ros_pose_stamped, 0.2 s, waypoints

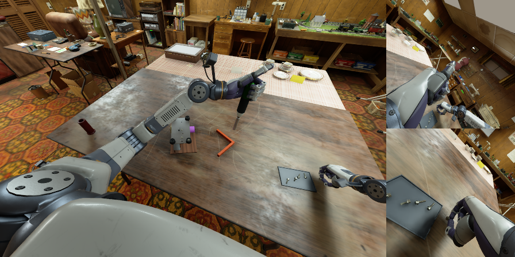R 558 -446 17, 0 0 -100, 98 21 0, 0, tips 18 40 105, 19 54 107, 6 45 63, -10 43 56, -22 42 51. L 530 -60 412, -26 -96 -4, -96 26 -4, 0, tips 65 -95 79, 22 -35 63, 5 -32 65, -11 -31 64, -28 -42 73. Base. Head 22 49. Camera 122 29 650, 60 24 -76, 37 -93 0
right_pose: {position: {x: 0.5577, y: -0.4458, z: 0.0170}, orientation: {x: 0.628, y: 0.778, z: 0.000, w: 0.002}}
right_gripper: {position: 0.0000}
right_thumb: {thumb_x: 0.0179, thumb_y: 0.0401, thumb_z: 0.1050}
right_index: {index_x: 0.0192, index_y: 0.0544, index_z: 0.1072}
right_middle: {middle_x: 0.0061, middle_y: 0.0450, middle_z: 0.0626}
right_ring: {ring_x: -0.0098, ring_y: 0.0426, ring_z: 0.0559}
right_little: {little_x: -0.0218, little_y: 0.0419, little_z: 0.0509}
left_pose: {position: {x: 0.5304, y: -0.0601, z: 0.4117}, orientation: {x: 0.425, y: -0.580, z: 0.434, w: 0.542}}
left_gripper: {position: 0.0000}
left_thumb: {thumb_x: 0.0654, thumb_y: -0.0952, thumb_z: 0.0794}
left_index: {index_x: 0.0223, index_y: -0.0352, index_z: 0.0626}
left_middle: {middle_x: 0.0049, middle_y: -0.0321, middle_z: 0.0647}
left_ring: {ring_x: -0.0111, ring_y: -0.0309, ring_z: 0.0643}
left_little: {little_x: -0.0284, little_y: -0.0417, little_z: 0.0733}
base: {forward: 0.0000, left: 0.0000, turn_left: 0.000}
head: {pan: 0.384, tilt: 0.862}

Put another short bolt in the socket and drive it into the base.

right_pose: {position: {x: 0.5577, y: -0.4457, z: 0.0250}, orientation: {x: 0.628, y: 0.778, z: 0.000, w: 0.002}}
right_thumb: {thumb_x: 0.0189, thumb_y: 0.0511, thumb_z: 0.0990}
right_index: {index_x: 0.0212, index_y: 0.0444, index_z: 0.1002}
right_middle: {middle_x: 0.0061, middle_y: 0.0443, middle_z: 0.0632}
right_ring: {ring_x: -0.0100, ring_y: 0.0421, ring_z: 0.0563}
right_little: {little_x: -0.0212, little_y: 0.0412, little_z: 0.0511}
left_pose: {position: {x: 0.5300, y: -0.0601, z: 0.4123}, orientation: {x: 0.427, y: -0.582, z: 0.432, w: 0.540}}
left_thumb: {thumb_x: 0.0641, thumb_y: -0.0960, thumb_z: 0.0796}
left_index: {index_x: 0.0220, index_y: -0.0387, index_z: 0.0591}
left_middle: {middle_x: 0.0049, middle_y: -0.0364, middle_z: 0.0580}
left_ring: {ring_x: -0.0118, ring_y: -0.0343, ring_z: 0.0595}
left_little: {little_x: -0.0285, little_y: -0.0415, little_z: 0.0718}
head: {pan: 0.382, tilt: 0.862}
